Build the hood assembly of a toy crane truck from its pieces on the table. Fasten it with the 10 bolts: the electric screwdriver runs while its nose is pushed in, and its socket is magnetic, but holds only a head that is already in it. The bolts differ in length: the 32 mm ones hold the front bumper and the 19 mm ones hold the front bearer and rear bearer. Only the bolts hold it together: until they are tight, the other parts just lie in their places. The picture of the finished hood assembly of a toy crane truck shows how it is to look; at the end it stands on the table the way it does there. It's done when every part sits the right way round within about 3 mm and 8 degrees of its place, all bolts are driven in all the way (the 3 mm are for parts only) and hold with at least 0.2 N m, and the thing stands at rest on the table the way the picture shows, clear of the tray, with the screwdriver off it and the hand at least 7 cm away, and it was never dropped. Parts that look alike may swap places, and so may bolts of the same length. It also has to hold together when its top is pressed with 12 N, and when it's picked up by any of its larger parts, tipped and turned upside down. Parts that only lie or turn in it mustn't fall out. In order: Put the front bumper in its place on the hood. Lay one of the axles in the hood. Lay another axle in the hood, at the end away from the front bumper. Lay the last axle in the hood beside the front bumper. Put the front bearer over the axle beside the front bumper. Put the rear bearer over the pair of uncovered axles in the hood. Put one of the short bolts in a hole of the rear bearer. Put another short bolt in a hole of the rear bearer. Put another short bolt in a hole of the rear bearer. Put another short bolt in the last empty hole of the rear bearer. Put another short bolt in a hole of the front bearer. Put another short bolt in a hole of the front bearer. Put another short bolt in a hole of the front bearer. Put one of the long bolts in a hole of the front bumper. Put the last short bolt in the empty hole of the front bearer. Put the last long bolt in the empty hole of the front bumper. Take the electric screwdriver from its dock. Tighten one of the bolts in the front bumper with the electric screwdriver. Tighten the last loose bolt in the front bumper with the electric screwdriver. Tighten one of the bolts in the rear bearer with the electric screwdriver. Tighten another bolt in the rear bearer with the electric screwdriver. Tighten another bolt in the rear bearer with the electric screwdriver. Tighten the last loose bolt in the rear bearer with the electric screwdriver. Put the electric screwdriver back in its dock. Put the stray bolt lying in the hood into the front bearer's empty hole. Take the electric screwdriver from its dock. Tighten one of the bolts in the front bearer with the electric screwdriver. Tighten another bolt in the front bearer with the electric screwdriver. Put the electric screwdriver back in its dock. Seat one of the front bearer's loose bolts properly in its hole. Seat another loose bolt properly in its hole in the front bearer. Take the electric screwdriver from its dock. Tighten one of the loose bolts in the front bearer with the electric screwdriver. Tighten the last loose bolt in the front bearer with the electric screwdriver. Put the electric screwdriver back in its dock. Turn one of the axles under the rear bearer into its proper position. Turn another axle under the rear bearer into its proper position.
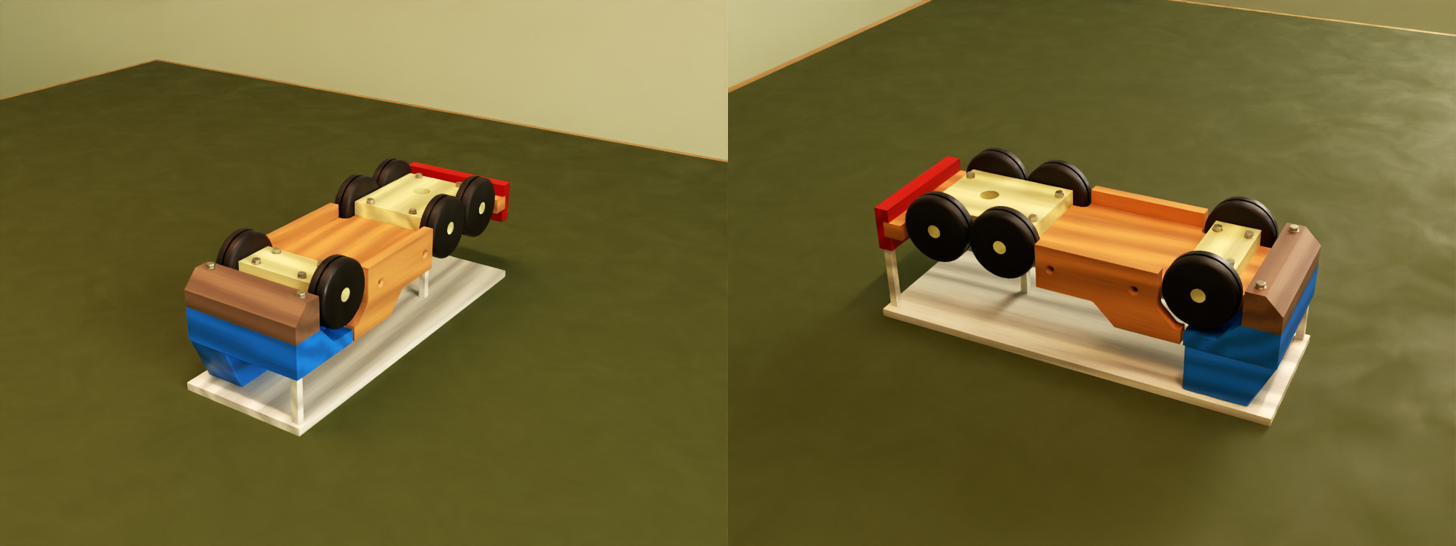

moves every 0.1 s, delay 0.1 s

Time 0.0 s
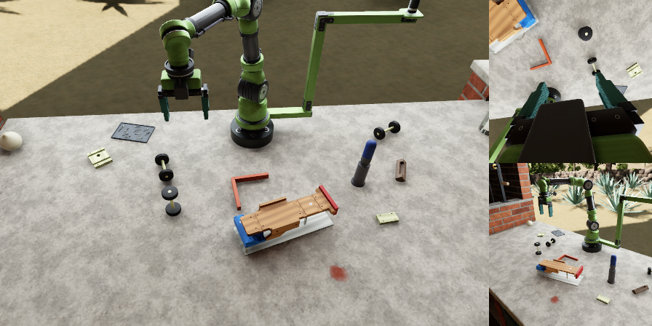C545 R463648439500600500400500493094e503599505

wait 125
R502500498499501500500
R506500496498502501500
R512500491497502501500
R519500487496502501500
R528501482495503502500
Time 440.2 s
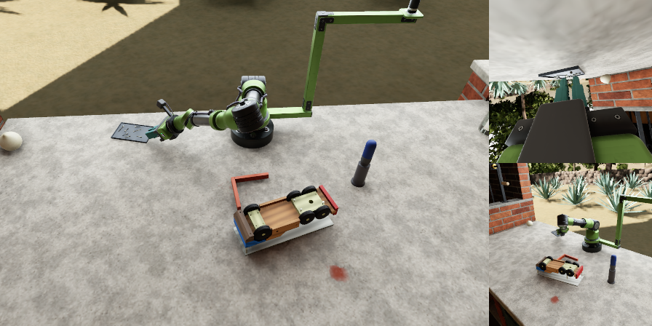C545 R411722506422556530465500406011e504649444

hold
hold
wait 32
R498500500
R495501502
R490502504e489507499
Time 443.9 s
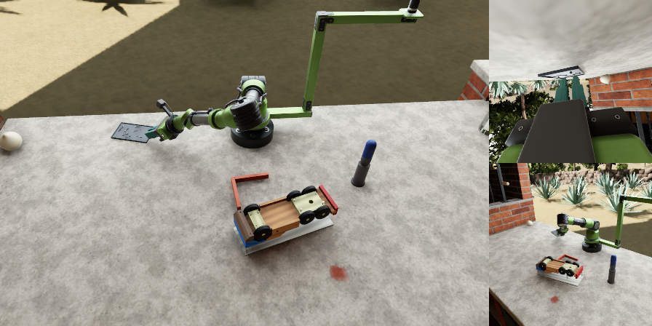C545 R410722506422556529465500406011e503649444

R484504507500501500500e483513498
R480504507e480515498
R479504508500501500500e479515499
R482505506e483516499
R489508503
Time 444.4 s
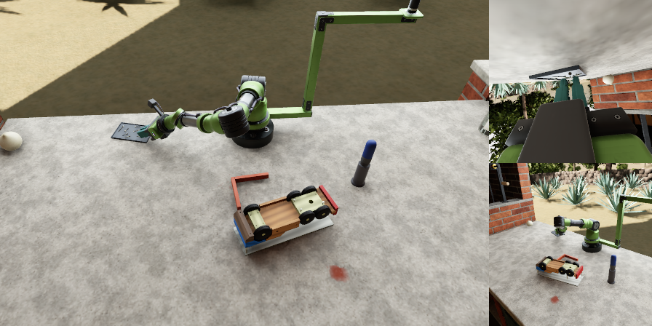C545 R401724510423556531463500407011e495655443

R496509501e497516497
R499506500
R500503500e502509498
R500502500
hold
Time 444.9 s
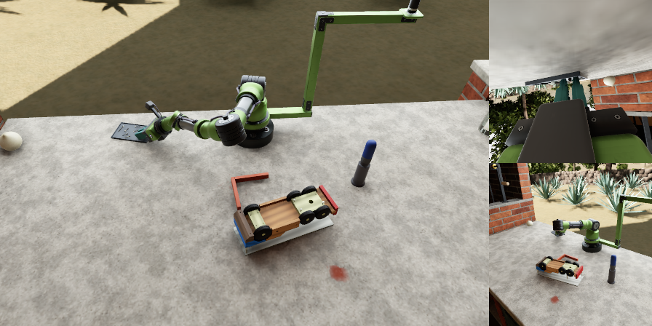C545 R399726511422555531463500407011e492662442

hold
R500502500500500499489
hold
hold
R501502499500500500500
hold
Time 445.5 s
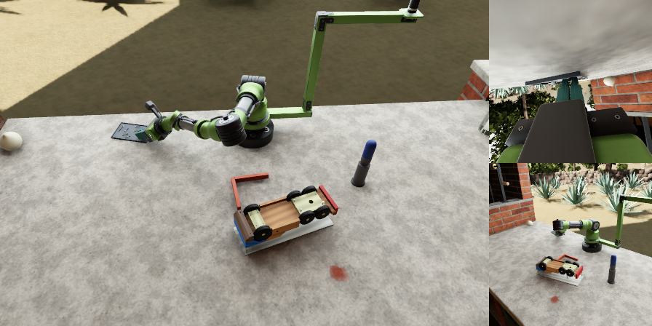C545 R399726511423555531463500407006e492662442

hold
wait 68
R500500499
R500496500e501496501
R502491497503497496500e505490501
R505486491509493491500
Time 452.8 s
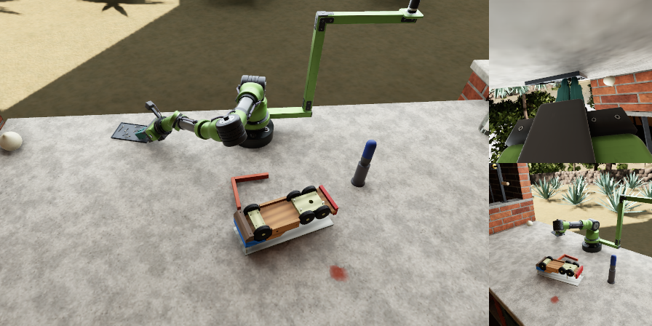C545 R399726510423555531463500407006e493662442

R507486485515489486500
R508488481519486483500
R508489480522483483500
R508489481524481483500
R506488480524479485500
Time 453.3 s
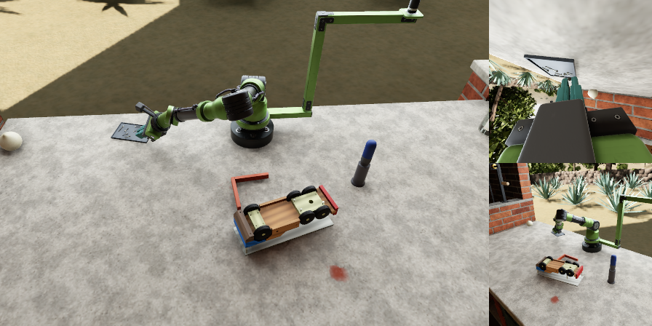C545 R403719502432566533492538408006e498635451

R503487479524478487500
R501486477524478489500
R499484476524477490500
R497483474524476492500
R495483472523476494500
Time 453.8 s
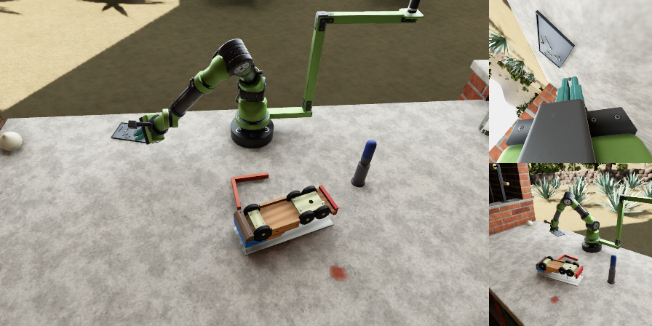C545 R404712491433566535534568435006e495617468

R494483468523475495500
R494483464523474497500
R494483459522473498500
R494483455521472500500
R496483452520472501500
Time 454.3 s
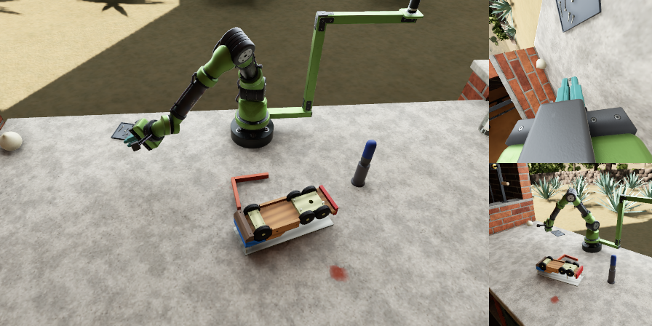C545 R401703472423558527558581491006e497613472

R499483449519472502500
R501483446518472503500
R503485446516472504500
R506486445515473505500
R509486444514473506500
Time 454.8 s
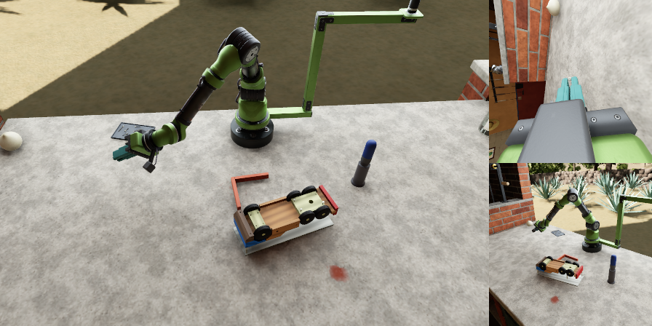C545 R401694445413549502544576547006e501613472

R513487444512474506500
R515487446511475506500
R518488447510475507500
R522489448509475507500
R525489449508476507500
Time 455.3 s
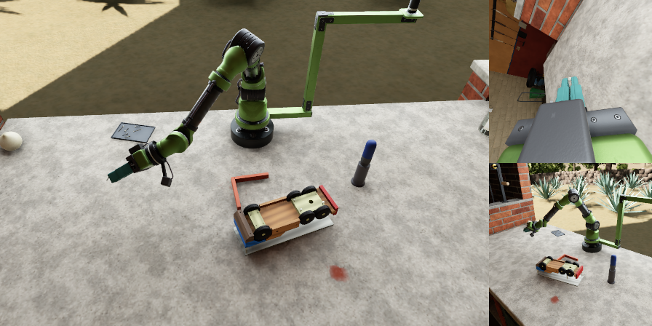C545 R408687416414541471505564576006e504613471

R527490450508476508500
R530490451507476508500
R532491454506476508500
R536491456505476508500
R540491458505477508500
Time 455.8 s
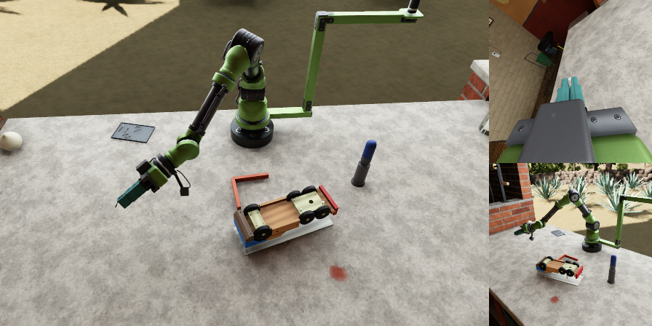C545 R425681387430536438457549576006e502613471

R543491459505477508500
R544493462504476508500
R545493465503476508500
R547492468503477509500
R549493471502477509500
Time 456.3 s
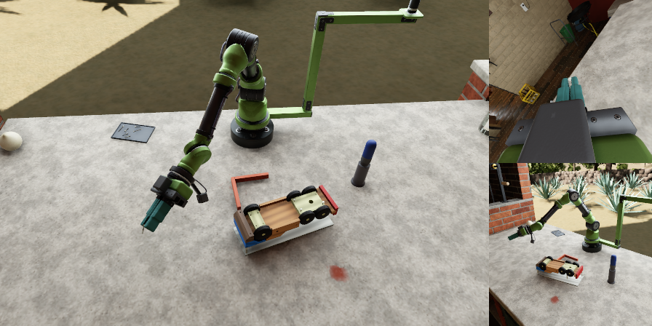C545 R448677366457533416422535553006e499613472

R551494474502477508500
R553494477502477508500
R555495479501476509500
R555495483500476509500
R556495487500476509500
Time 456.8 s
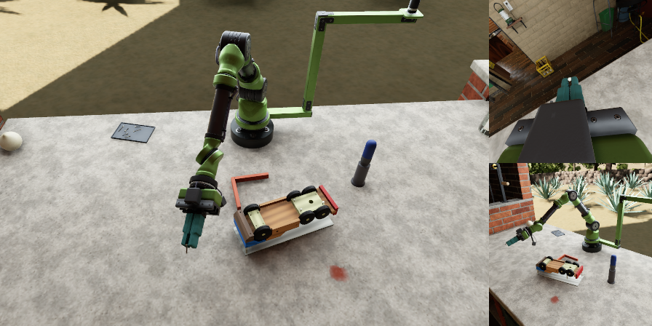C545 R477674353491531405403519515006e494614472

R557495491500476509500
R557496494500476509500
R557497498499475509500
R558497501499475509500e488508495
R558499506498474509500
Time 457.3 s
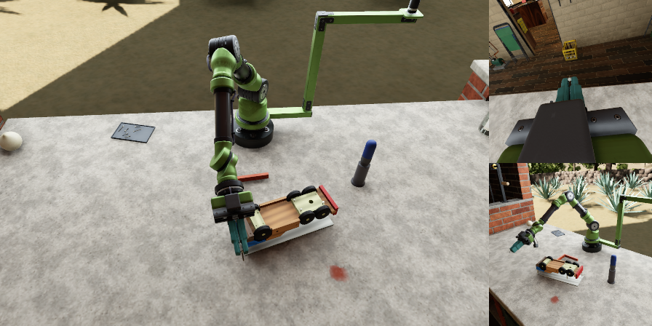C545 R507671349528532409404502471006e486618470

R558500510498474509500
R556501514498473510500
R556502517498472510500
R554503521497472510500
R553504525497472510500
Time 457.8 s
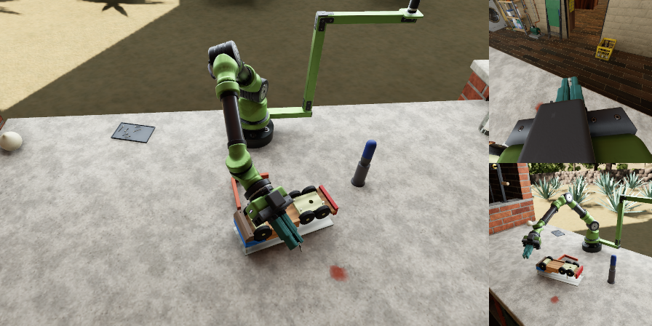C545 R537671356562537431430486430006e491620466

R550505530496471510500
R547506534496469510500
R543507538496468511500
R539508540496468511500
R533509542495468511500
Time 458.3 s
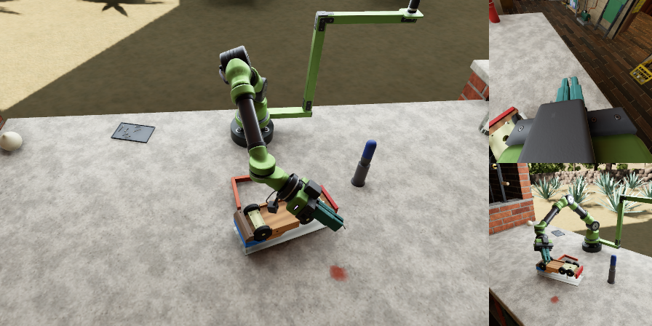C545 R563674374582548469482470406006e498621462

R527510543495468511500e510506493
R520512544495467512500
R513514543496467512500
R506515541496468512500
R500515539496468512500
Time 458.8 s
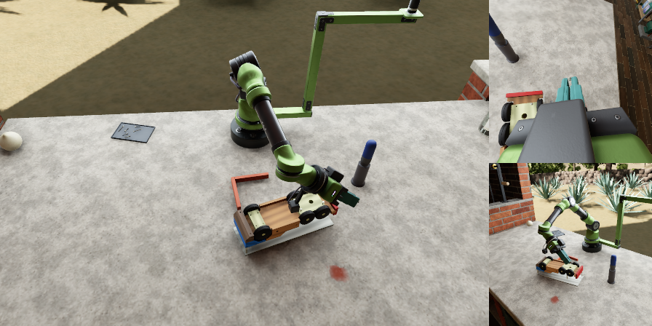C545 R574680395577563510539465415006e503623460

R495515536496468513500
R490515532496468514500
R484516527496468514500e513506495
R480517522496468515500
R476517517496469516500
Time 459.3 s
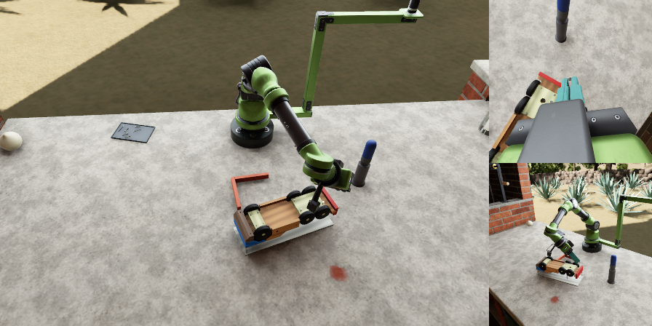C545 R569689414539581543589478461006e513626457

R474518512496470516500
R476519507496475514500
R482520504497482511500
R489518501498489507500e512502500
R496514500
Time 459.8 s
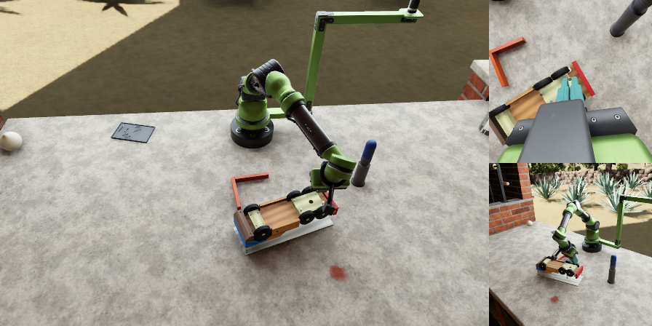C545 R557699419497589546600500505006e520628456

R499509500
hold
hold
hold
hold
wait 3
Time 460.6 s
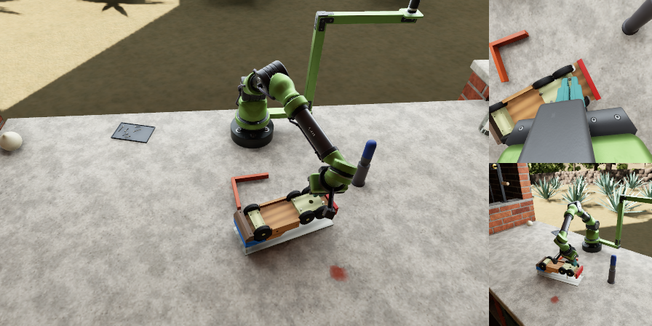C545 R557702419495589545600502507006e521628456

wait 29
R500500500499501500500e504496504
R501500500497502499500
R501500500496502499500e503491508
R499500499497501499500
hold
hold
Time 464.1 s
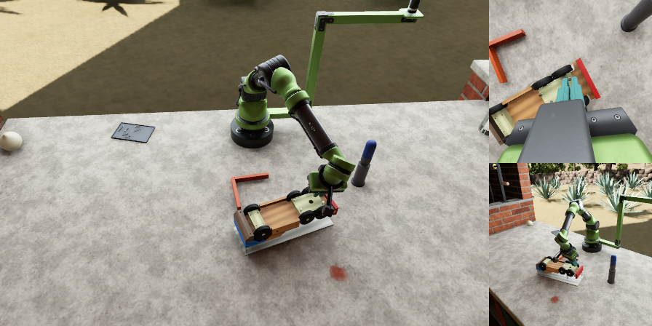C545 R557702419498591541600500505006e522625459

hold
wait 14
R500500500501500500500
R500500500502499501500
R500500500503498501500
R501500500502499501500
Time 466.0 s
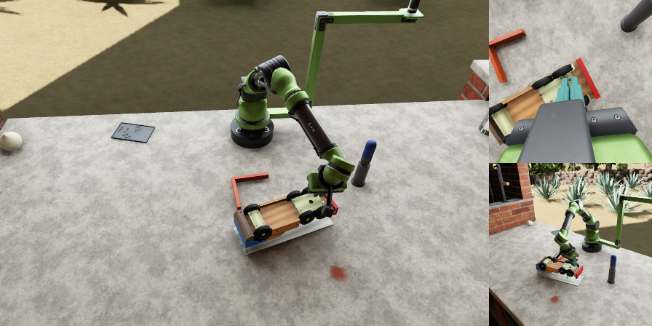C545 R557702419497590542600501506006e522626458

hold
hold
R499500500
hold
hold
